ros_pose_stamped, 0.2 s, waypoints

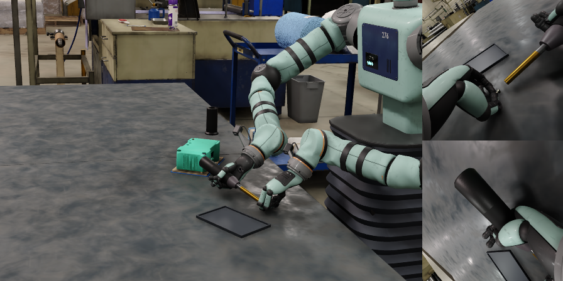R 560 54 49, 85 52 9, 18 -14 -97, 0, tips 14 57 92, 19 39 104, 4 32 103. L 450 156 -4, 17 -22 -96, -87 -50 -3, 0, tips 15 -34 88, 16 -45 90, 5 -37 57. Base. Camera 944 1467 566, -25 -93 -27, -97 25 3
right_pose: {position: {x: 0.5603, y: 0.0542, z: 0.0490}, orientation: {x: -0.621, y: 0.266, z: -0.428, w: 0.601}}
right_gripper: {position: 0.0000}
right_thumb: {thumb_x: 0.0143, thumb_y: 0.0566, thumb_z: 0.0917}
right_index: {index_x: 0.0187, index_y: 0.0391, index_z: 0.1035}
right_middle: {middle_x: 0.0043, middle_y: 0.0317, middle_z: 0.1028}
left_pose: {position: {x: 0.4496, y: 0.1560, z: -0.0044}, orientation: {x: 0.855, y: -0.499, z: 0.130, w: 0.056}}
left_gripper: {position: 0.0000}
left_thumb: {thumb_x: 0.0153, thumb_y: -0.0344, thumb_z: 0.0883}
left_index: {index_x: 0.0159, index_y: -0.0454, index_z: 0.0903}
left_middle: {middle_x: 0.0054, middle_y: -0.0367, middle_z: 0.0572}
base: {forward: 0.0000, left: 0.0000, turn_left: 0.000}

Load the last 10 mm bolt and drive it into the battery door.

right_pose: {position: {x: 0.5579, y: 0.0607, z: 0.0437}, orientation: {x: -0.625, y: 0.265, z: -0.425, w: 0.598}}
right_thumb: {thumb_x: 0.0123, thumb_y: 0.0459, thumb_z: 0.0987}
right_index: {index_x: 0.0181, index_y: 0.0386, index_z: 0.1027}
right_middle: {middle_x: 0.0053, middle_y: 0.0355, middle_z: 0.1048}
left_pose: {position: {x: 0.4493, y: 0.1560, z: -0.0076}, orientation: {x: 0.855, y: -0.499, z: 0.129, w: 0.058}}
left_gripper: {position: 0.0006}
left_thumb: {thumb_x: 0.0154, thumb_y: -0.0351, thumb_z: 0.0889}
left_index: {index_x: 0.0161, index_y: -0.0435, index_z: 0.0900}
left_middle: {middle_x: 0.0054, middle_y: -0.0366, middle_z: 0.0571}
base: {forward: -0.0002, left: 0.0003, turn_left: 0.000}
